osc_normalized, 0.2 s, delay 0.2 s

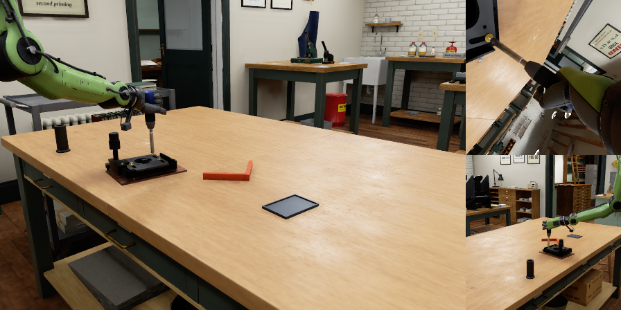R 574 -302 188, 76 -64 -14, 62 77 -16, 0, tips 36 61 104, 20 35 72, 5 33 72, -9 29 68. Base. Camera -475 -916 389, 89 34 -29, 36 -93 -1

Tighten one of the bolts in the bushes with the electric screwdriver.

[-0.003, -0.001, -0.003, 0.000, 0.000, 0.000, 1.00, 0.000, 0.000, 0.000, 0.000, 0.000, 0.000, 0.000, 0.000, 0.000, 0.000, 0.000, 0.000, 0.000, 0.000, 0.000]
